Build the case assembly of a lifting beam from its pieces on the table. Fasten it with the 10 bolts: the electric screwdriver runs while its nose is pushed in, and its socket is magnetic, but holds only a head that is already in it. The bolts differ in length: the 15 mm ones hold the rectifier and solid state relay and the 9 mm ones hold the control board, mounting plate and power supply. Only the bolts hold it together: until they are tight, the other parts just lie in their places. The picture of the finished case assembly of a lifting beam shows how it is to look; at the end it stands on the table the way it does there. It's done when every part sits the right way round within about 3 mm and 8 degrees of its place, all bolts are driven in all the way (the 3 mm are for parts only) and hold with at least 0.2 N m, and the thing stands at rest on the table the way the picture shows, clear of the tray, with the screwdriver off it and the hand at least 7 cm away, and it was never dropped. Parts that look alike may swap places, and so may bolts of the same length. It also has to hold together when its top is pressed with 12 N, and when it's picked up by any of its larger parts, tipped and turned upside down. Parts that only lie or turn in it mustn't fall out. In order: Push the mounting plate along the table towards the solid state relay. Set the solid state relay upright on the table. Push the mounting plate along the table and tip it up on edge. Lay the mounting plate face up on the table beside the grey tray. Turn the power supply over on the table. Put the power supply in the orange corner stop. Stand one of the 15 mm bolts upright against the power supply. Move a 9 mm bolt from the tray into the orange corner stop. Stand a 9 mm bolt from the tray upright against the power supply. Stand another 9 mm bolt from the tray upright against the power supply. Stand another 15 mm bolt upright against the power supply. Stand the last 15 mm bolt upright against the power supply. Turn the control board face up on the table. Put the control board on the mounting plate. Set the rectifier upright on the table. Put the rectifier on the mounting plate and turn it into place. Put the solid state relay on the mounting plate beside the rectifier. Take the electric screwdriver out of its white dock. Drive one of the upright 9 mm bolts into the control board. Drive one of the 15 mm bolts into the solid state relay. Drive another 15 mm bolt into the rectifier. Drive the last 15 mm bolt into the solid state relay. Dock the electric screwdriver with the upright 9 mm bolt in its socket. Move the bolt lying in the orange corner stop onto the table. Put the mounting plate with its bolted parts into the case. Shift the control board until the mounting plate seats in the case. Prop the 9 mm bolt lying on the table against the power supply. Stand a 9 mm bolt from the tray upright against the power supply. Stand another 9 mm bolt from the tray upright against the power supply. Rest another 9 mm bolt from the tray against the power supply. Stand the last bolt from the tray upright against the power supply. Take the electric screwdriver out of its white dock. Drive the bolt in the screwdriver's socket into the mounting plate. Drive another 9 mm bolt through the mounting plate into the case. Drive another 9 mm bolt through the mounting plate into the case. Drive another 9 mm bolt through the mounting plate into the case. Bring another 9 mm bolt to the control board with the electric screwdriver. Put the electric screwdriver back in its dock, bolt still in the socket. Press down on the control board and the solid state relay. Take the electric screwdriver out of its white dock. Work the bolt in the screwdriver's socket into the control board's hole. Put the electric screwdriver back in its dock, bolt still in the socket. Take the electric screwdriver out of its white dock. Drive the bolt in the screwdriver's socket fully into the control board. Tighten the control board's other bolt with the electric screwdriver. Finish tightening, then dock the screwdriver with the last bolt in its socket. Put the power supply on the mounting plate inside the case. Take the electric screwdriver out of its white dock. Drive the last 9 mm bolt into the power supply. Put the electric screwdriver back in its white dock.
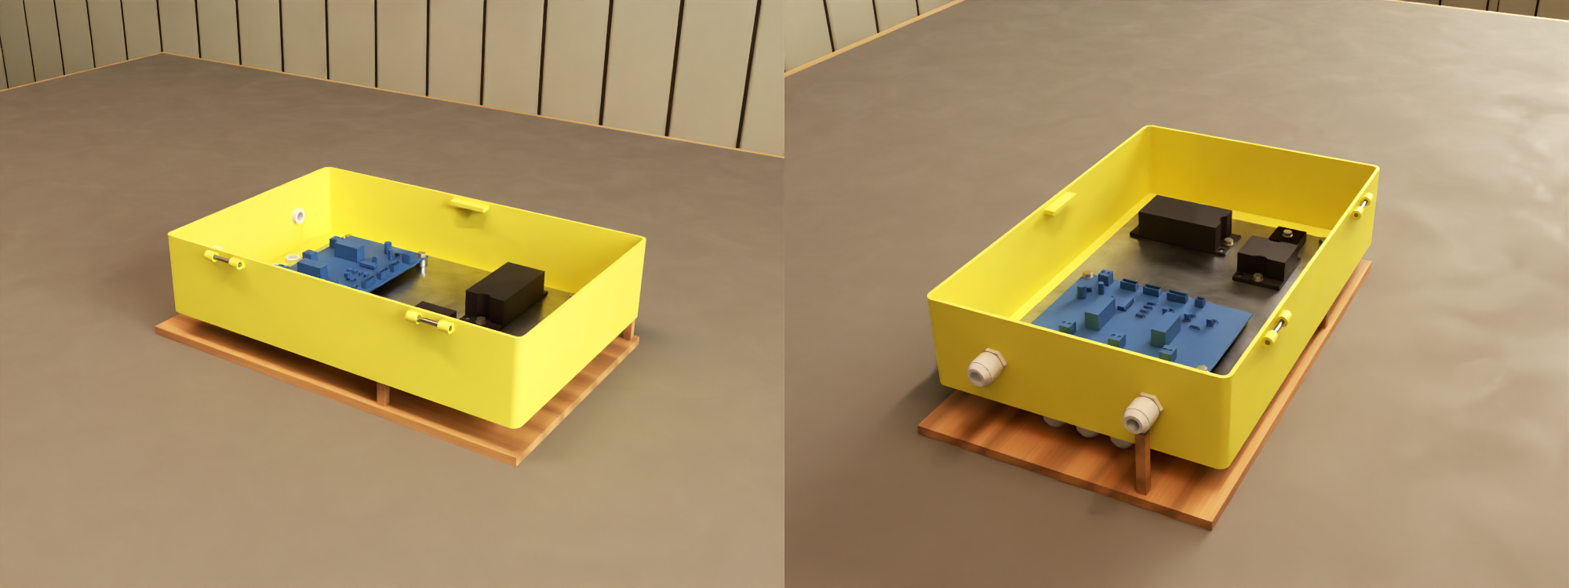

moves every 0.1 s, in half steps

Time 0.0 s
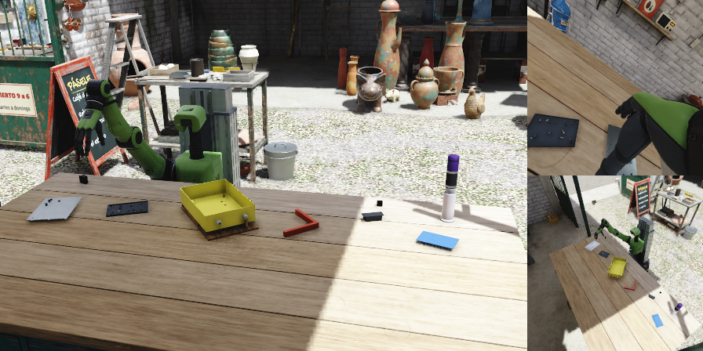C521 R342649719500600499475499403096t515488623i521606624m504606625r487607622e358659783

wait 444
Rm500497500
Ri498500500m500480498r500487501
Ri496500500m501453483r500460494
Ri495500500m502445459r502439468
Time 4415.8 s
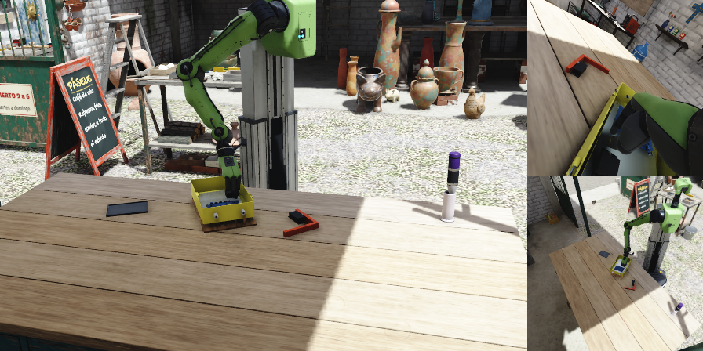C521 R469690700499600499529500404000t515536624i516557626m506543574r490540566e428591765

R502472499503500501500
R500462500505500502500
R501460502505500502500
R501472502
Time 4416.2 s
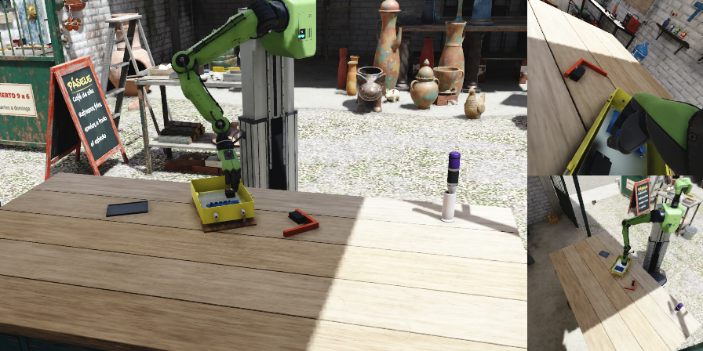C521 R469683700498600502529502404000t515536624i516557626m506544574r490540566e425582759

R500484500503500501500
R500494500
hold
hold
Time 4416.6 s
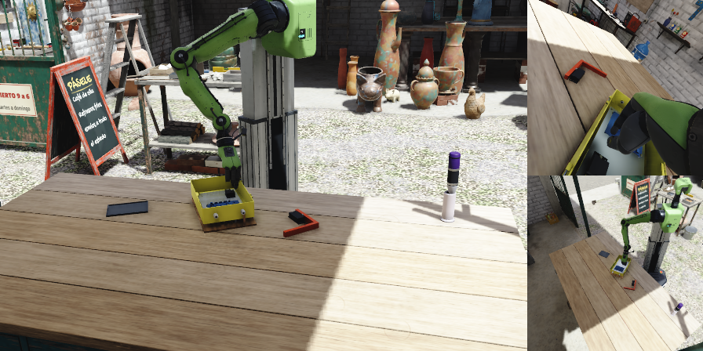C521 R469681700498600503529503404000t515536624i516557626m506544574r490540566e424580757

hold
hold
hold
hold
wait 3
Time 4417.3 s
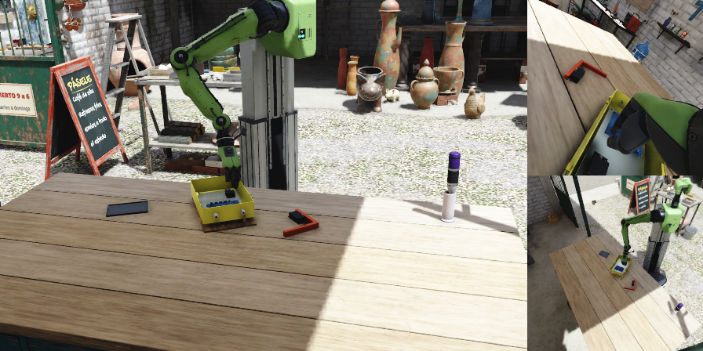C521 R469681700498600503529503404000t515536624i516557626m506544574r490540566e424580757

hold
hold
hold
hold
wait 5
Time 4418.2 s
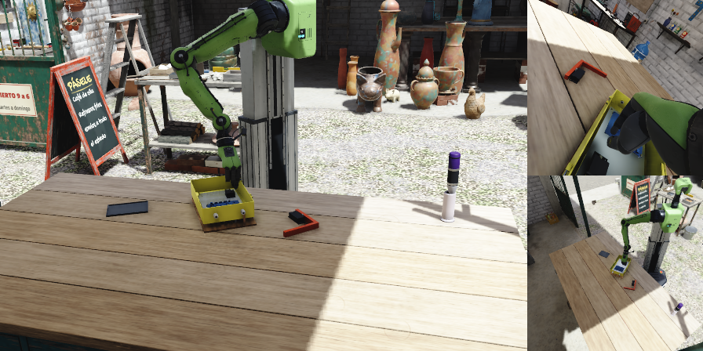C521 R469681700498600503529503404000t515536624i516557626m506544574r490540566e424580757

hold
hold
hold
hold
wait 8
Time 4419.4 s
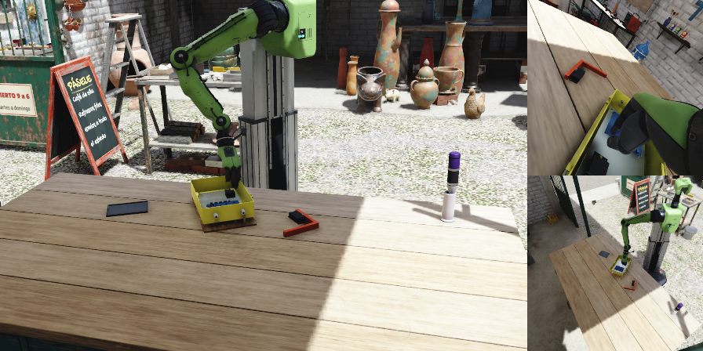C521 R469681700498600503529503404000t515536624i516557626m506544574r490540566e424580757

hold
hold
hold
hold
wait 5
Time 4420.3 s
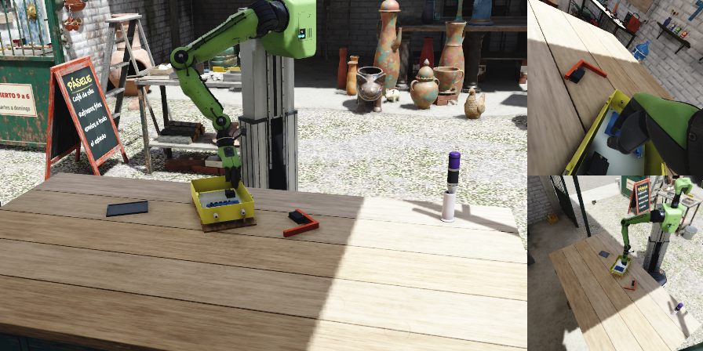C521 R469681700498600503529503404000t515536624i516557626m506544574r490540566e424580757

hold
hold
hold
hold
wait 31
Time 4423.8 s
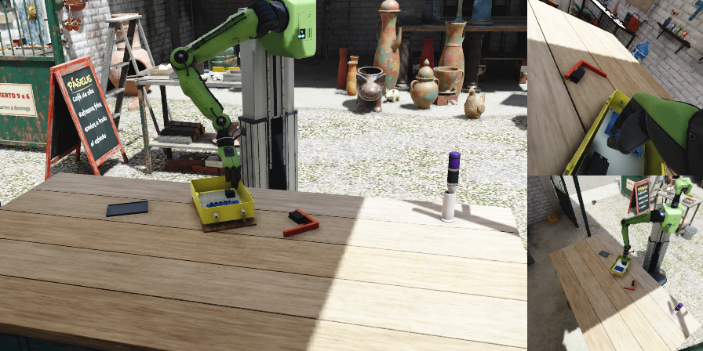C521 R469681700498600503529503404000t515536624i516557626m506544574r490540566e424580757

hold
hold
hold
hold
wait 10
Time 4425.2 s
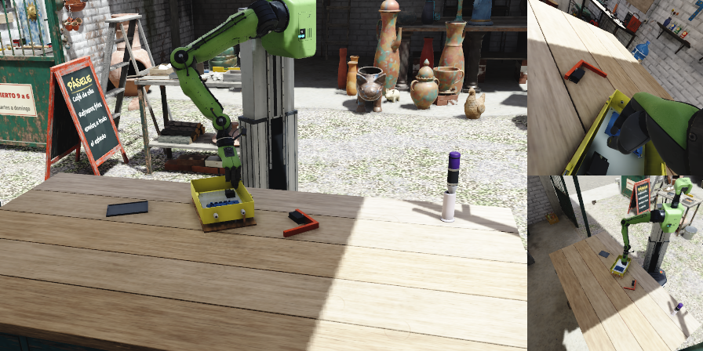C521 R469681700498600503529503404000t515536624i516557626m506544574r490540566e424580757

R500496500
R500494500
R500488500503500501500
R502484499
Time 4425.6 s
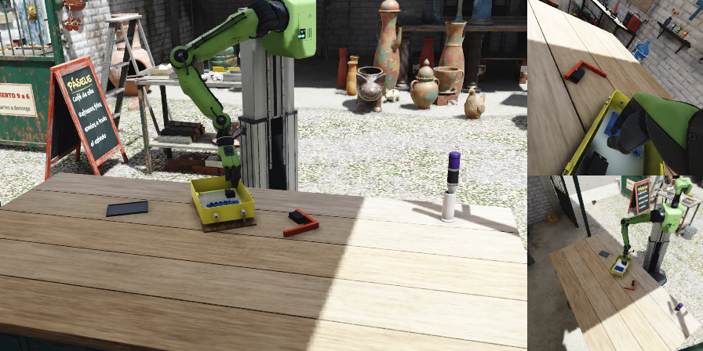C521 R469680700498600503529504404000t515536624i516557626m506544574r490540566e423578756

R500486500503500501500
R500492500
hold
hold
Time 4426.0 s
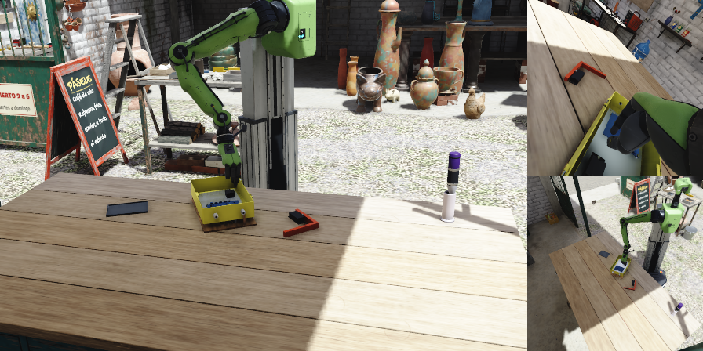C521 R469678700497600505529505404000t515536624i516557626m506544574r490540566e423575753

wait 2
Rt500498501i500503501m500500501
Rt500487503i499516503m499501514r500499506
Rt500470502i502533502m498513534r499503528
Rt500460499i503539498m498543546r498531551
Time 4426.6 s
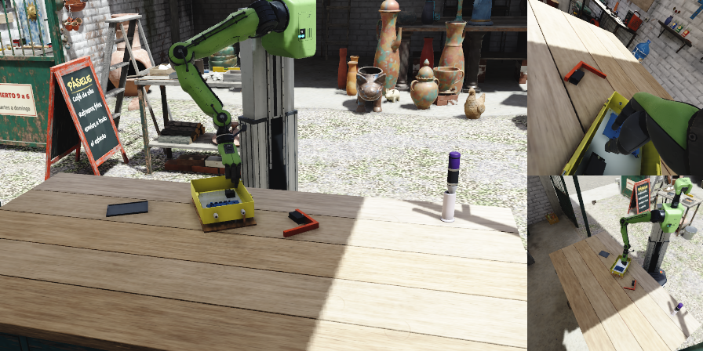C521 R469678700497600505529505404021t515523627i516574629m505545591r490538576e423575753

Rt500465496i505531496m499554535r498559547
Ri504517496m500546516r499557525
Rm500525502r499537504
Rm500511499r500516498
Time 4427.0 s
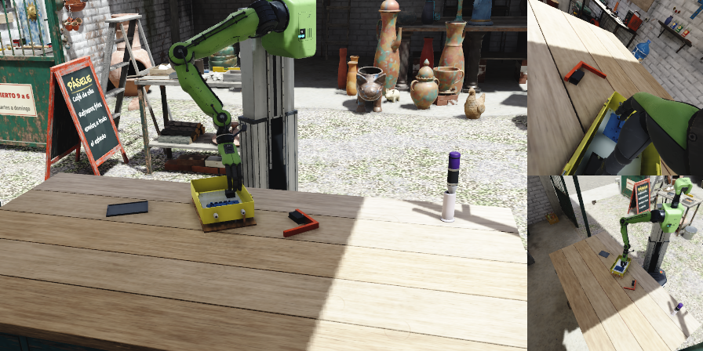C521 R469678700497600505529505404096t515489623i521605624m504602626r488600623e423575753

hold
Rr500503499
hold
hold
hold
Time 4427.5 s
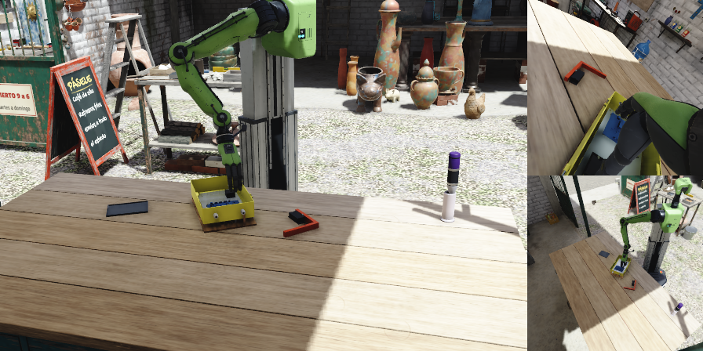C521 R469678700497600505529505404096t515488623i521606624m504606625r488607621e423575753

hold
hold
hold
hold
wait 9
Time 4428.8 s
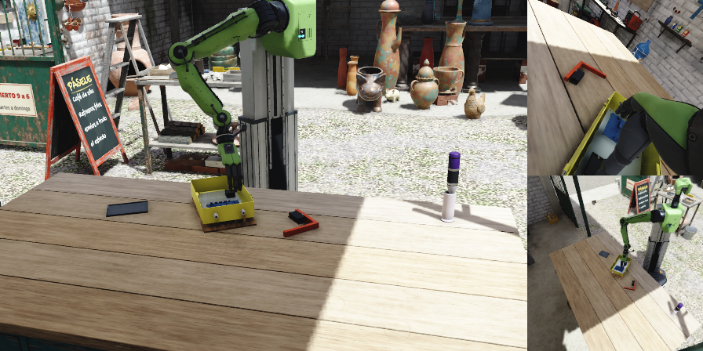C521 R469678700497600505529505404096t515488623i521606624m504606625r488607621e423575753

R500500500500502500500
R500498500500506500500
R502496499500510500500
R502494499500516500500
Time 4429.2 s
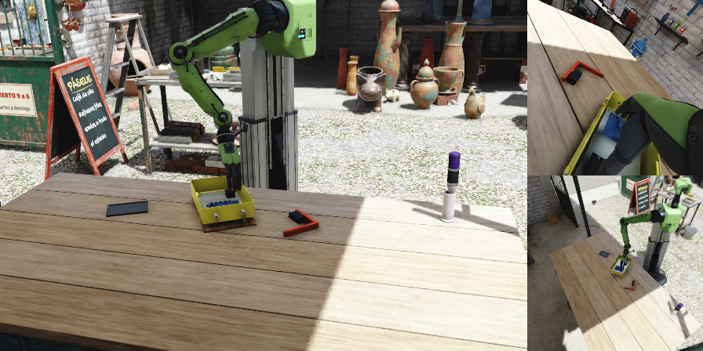C521 R469677700497600505524505403096t515488623i521606624m504606625r488607621e423575753

R500490500500522500500
R498484501501528502500
R506482493497520504500
R518486478494500505500
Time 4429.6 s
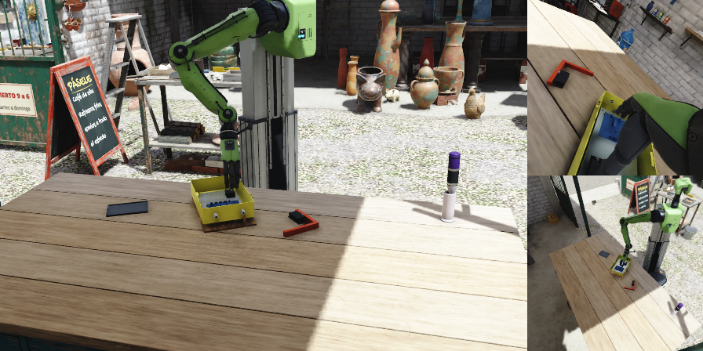C521 R470674699497600504509504401096t515488623i521606624m504606625r488607621e423574752

R529490464488480508500
R534494455487470510500
R538494453485466511500
R540494453484466512500
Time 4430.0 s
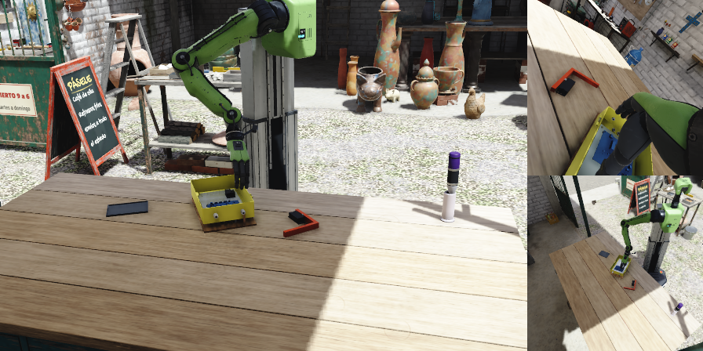C521 R477673690490599493530496405096t515488623i521606624m504606625r488607621e426581753

R543492451482466513500
R544490448482468513500
R545488450480470514500
R545486450481470516500
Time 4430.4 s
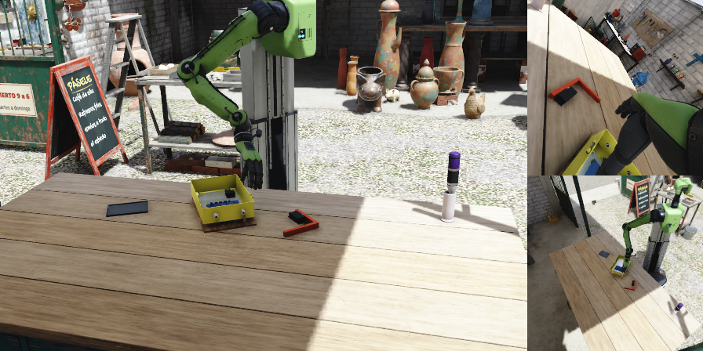C521 R485671679484596477551488415096t515488623i521606624m504606625r488607621e431591754

R545486450481470516500
R548482451478470515500
R549480450479472517500
R549476450477472517500
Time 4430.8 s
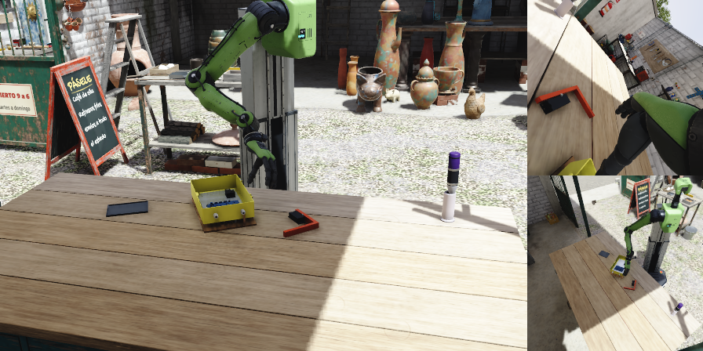C521 R495667669480589459569484430096t515488623i521606624m504606625r488607621e438599754

R552474451477472517500
R552472451477474517500
R555470452475476518500
R555466452475476518500
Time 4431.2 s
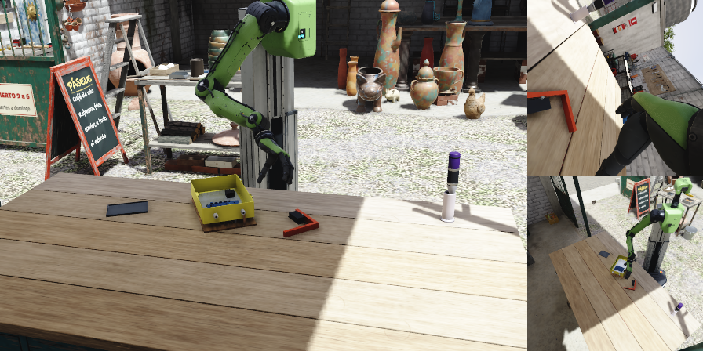C521 R506661658478578441583483447096t515488623i521606624m504606625r488607621e447607752

R556462454473476517500
R556460454474478519500
R556458456474480519500
R559454457472480520500
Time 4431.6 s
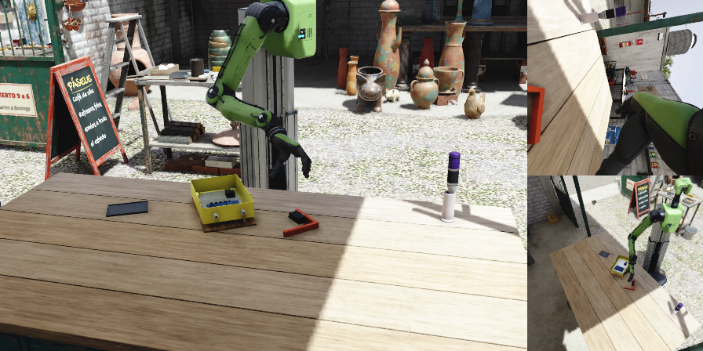C521 R518652648479562424592486463096t515488623i521606624m504606625r488607621e457612748

R560452458472480520500
R560448458472482520500
R560446458472484520500
R561442460469484519500
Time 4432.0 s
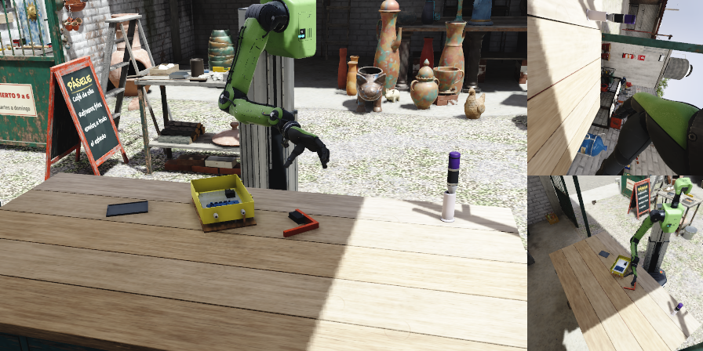C521 R530640639482542411597493477096t515488623i521606624m504606625r488607621e469616744

R563440464469486519500
R562438466470486521500
R558440473472488520500
R550444479475492516500
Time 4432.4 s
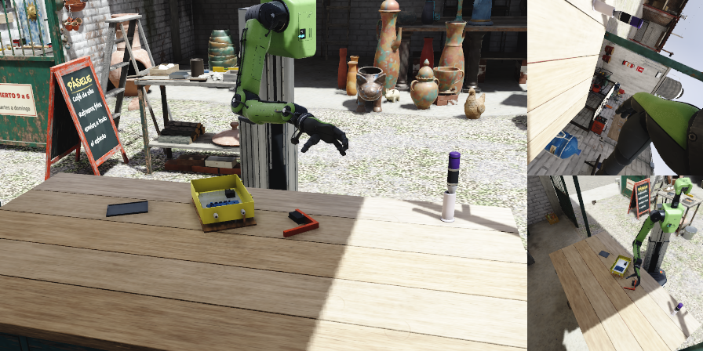C521 R543627632486520403599503486096t515488623i521606624m504606625r488607621e481617740

R540452481479494512500
R533460485483494510500
R523474492488496508500
hold
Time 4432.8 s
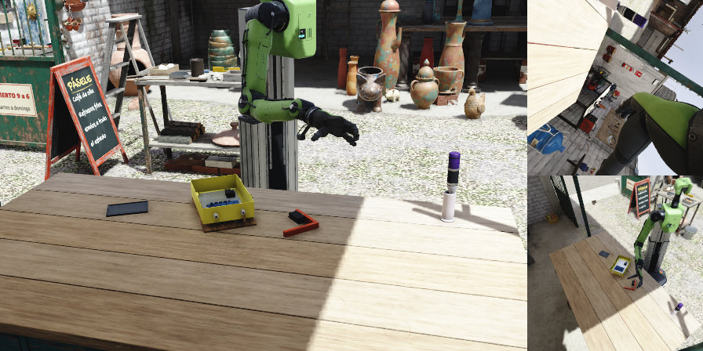C521 R549619629488508401599508489096t515488623i521606624m504606625r488607621e487617738

hold
R498500501
hold
hold
R504500500 B500500504
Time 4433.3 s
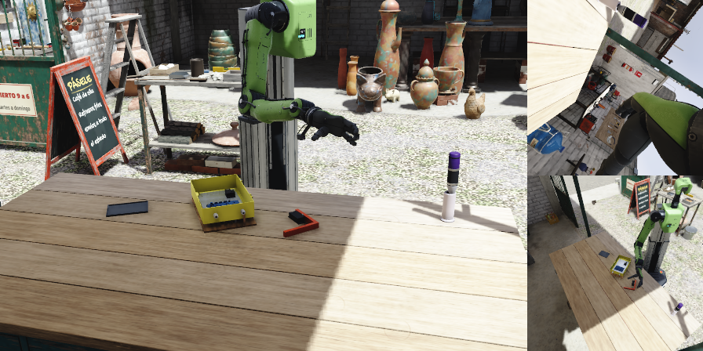C521 R549619629488508401599508489096t515488623i521606624m504606625r488607621e487617737

R517500503 B500500514
R542500509499496498500 B500500529
R569502516497494499500 B500500544
R585500522498494501500 B500500556
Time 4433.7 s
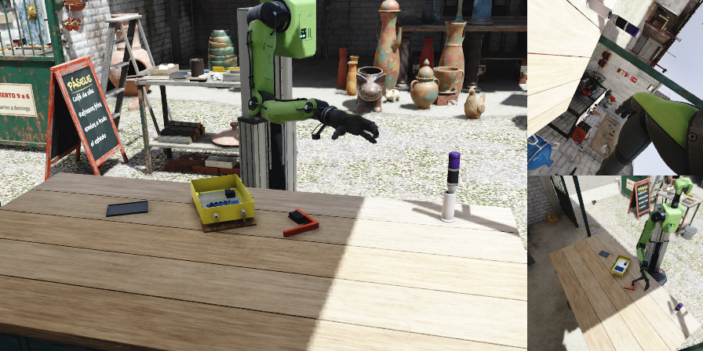C521 R564619633495508400600508496096t515488623i521606624m504606625r488607621e500619737

R584500527498494501500 B500500566
R569500529500494500500 B500500572
R553500528500494500500 B500500577
R535498523 B500500578
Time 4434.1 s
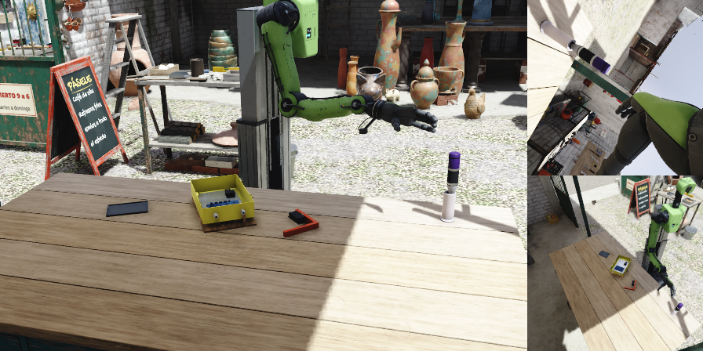C521 R620619655522507403597508522096t515488623i521606624m504606625r488607621e528619740

R520500515 B500500576
R504500505 B500500570
R487500491 B500500562
R470500479500502500500 B500500552
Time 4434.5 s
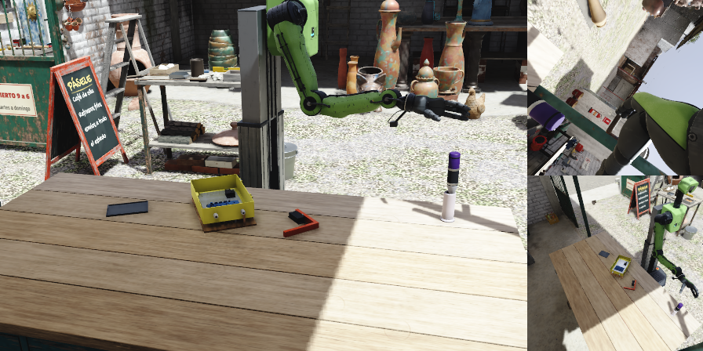C521 R653619681542507409590508542096t515488623i521606624m504606625r488607621e545619745

R459500464500504500500 B500500540
R449500453500506500500 B500500526
R441500441502506499500
R438498439502508499500
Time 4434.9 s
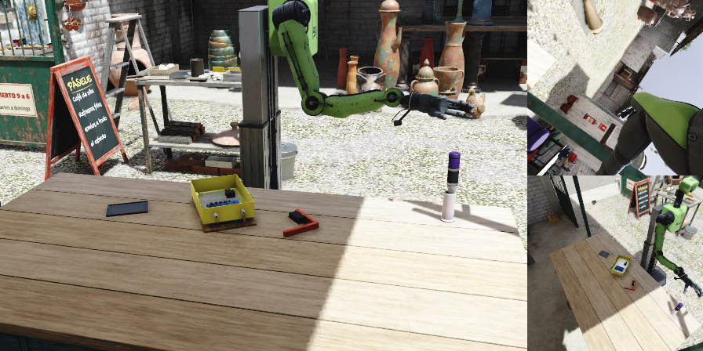C521 R655619683546507411588508546096t515488623i521606624m504606625r488607621e544619740

R447498448501506502500
R466498465501504502500
R485498483
hold
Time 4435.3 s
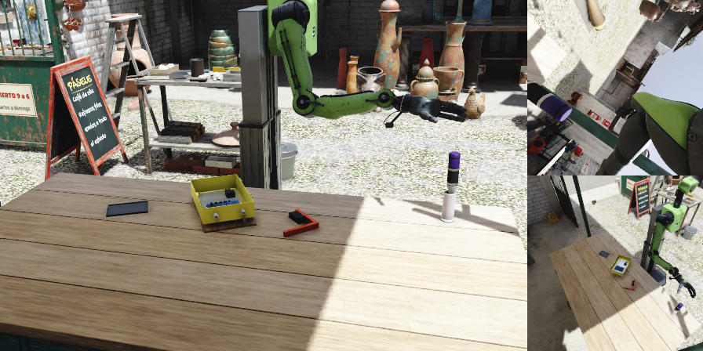C521 R646619674543508410590508544096t515488623i521606624m504606625r488607621e537617734

R499500498
hold
hold
hold
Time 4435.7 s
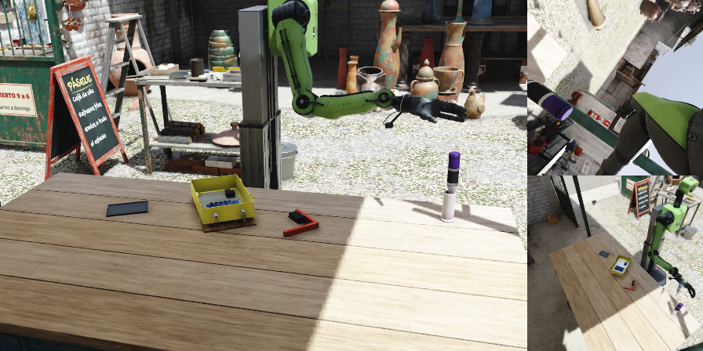C521 R646619674543508410590508543096t515488623i521606624m504606625r488607621e537617733

hold
hold
R500504500
R500516500e500516500
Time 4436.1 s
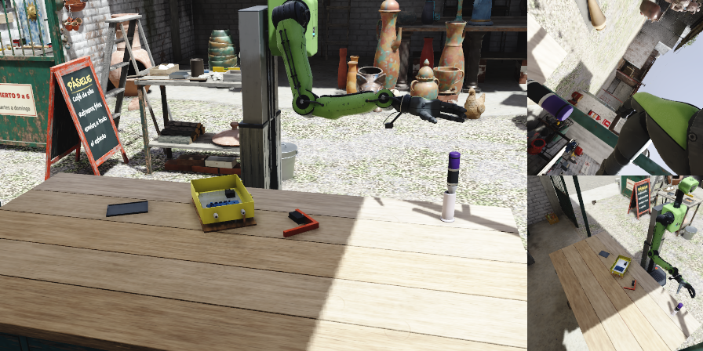C521 R646620674543508410590508543096t515488623i521606624m504606625r488607621e537617733

R500530500e500532500
R501540502e500546500
R500548500e500552500
R500560500e500562500
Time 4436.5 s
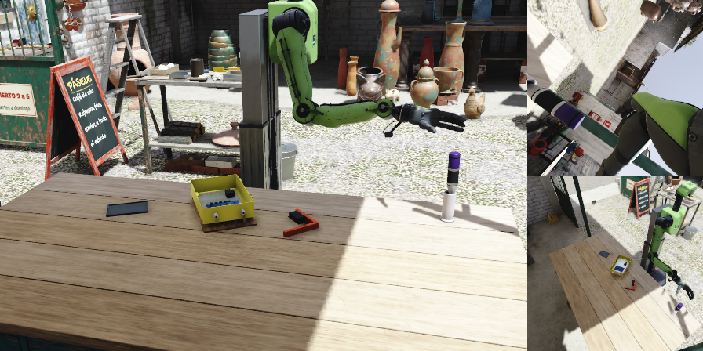C521 R646629674543508410590508543096t515488623i521606624m504606625r488607621e537625733

R500568500e500570500
R501570502e499580498
R500572500e500590496
R500572500e499598494
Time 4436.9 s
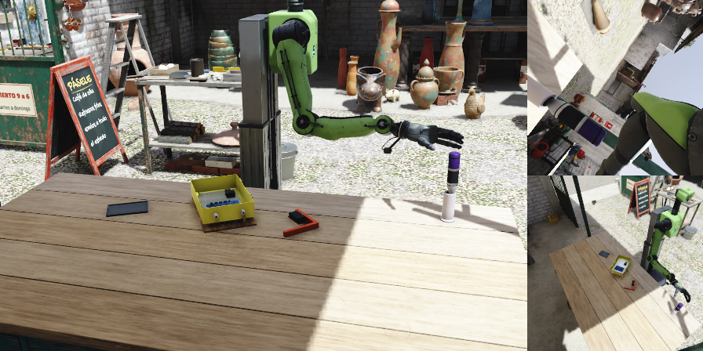C521 R646644674543508410589508544096t515488623i521606624m504606625r488607621e537636734

R500568500e500602491
R501560502e499606489
R501552502e498604487
R501542502e498598486
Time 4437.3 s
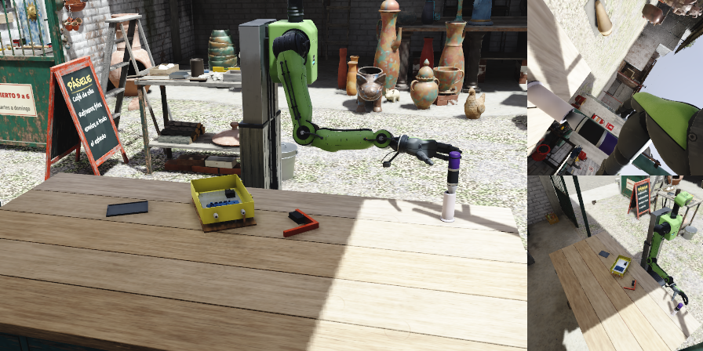C521 R646655674544509410589508544096t515488623i521606624m504606625r488607621e537646735

R500530500e498586486
R500516500e498568486
Re498550487
hold
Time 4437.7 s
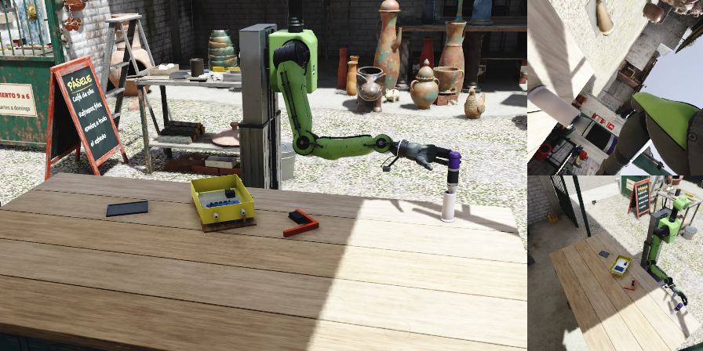C521 R646659674543508410590508544096t515488623i521606624m504606625r488607621e537656734

hold
hold
hold
hold
hold
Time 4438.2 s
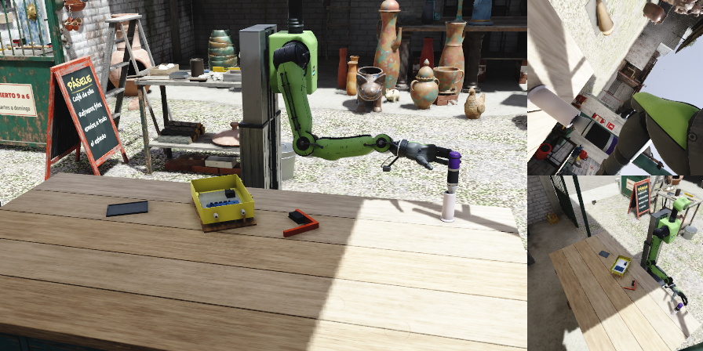C521 R646659674543508410590508544096t515488623i521606624m504606625r488607621e537656734

hold
R501500502
hold
hold
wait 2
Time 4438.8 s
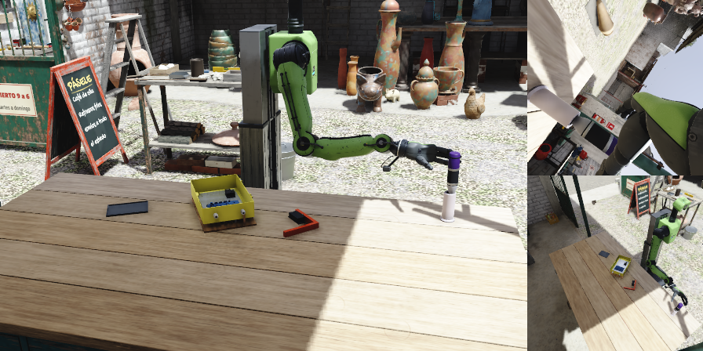C521 R646659674543508410590508544096t515488623i521606624m504606625r488607621e537656734

hold
hold
hold
hold
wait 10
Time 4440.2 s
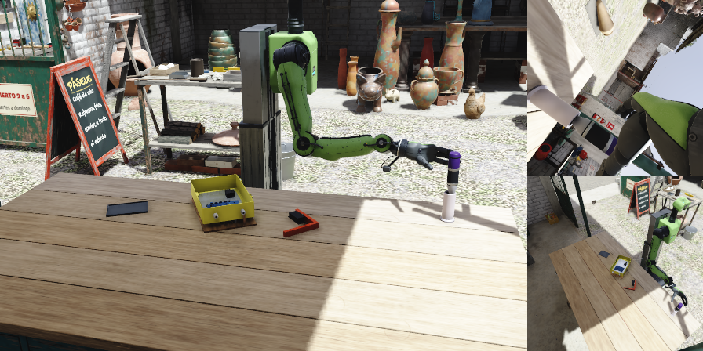C521 R646659674543508410590508544096t515488623i521606624m504606625r488607621e537656734

hold
hold
hold
hold
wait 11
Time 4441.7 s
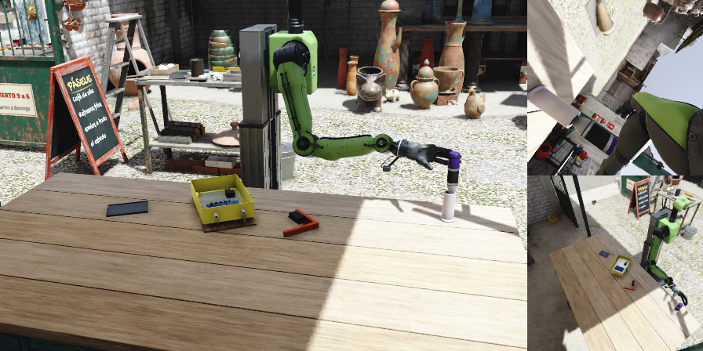C521 R646659674543508410590508544096t515488623i521606624m504606625r488607621e537656734

hold
hold
hold
hold
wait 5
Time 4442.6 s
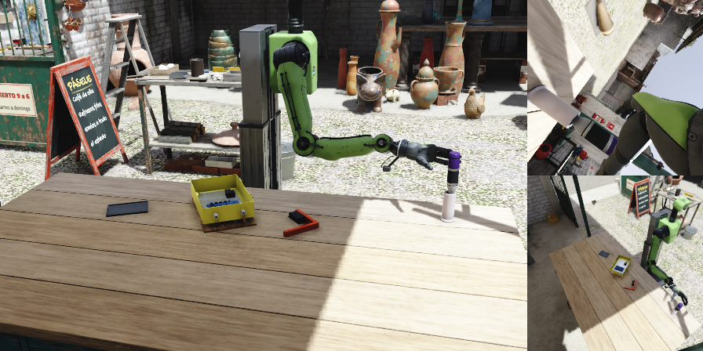C521 R646659674543508410590508544096t515488623i521606624m504606625r488607621e537656734

hold
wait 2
R506498493
R516494477502504499500
R525496459503508501500
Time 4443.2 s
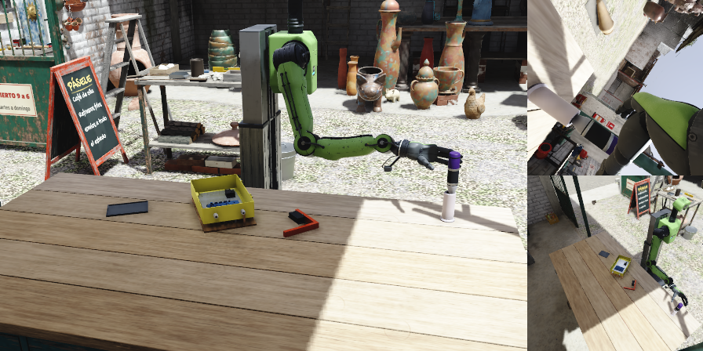C521 R647659672542508410590508543096t515488623i521606624m504606625r488607621e539656733

R531506443503508501500
R529514435500508500500
R526514437500508500500
R521512446500508500500
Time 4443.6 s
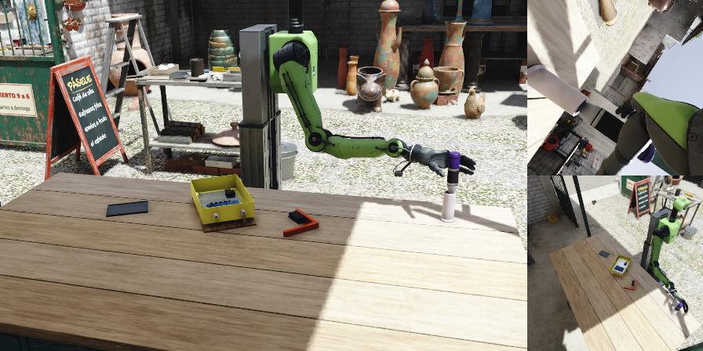C521 R653661660536509407593508537096t515488623i521606624m504606625r488607621e549651730

R515508457500506500500
R510506469500504500500
R506504480
R504504485501502502500
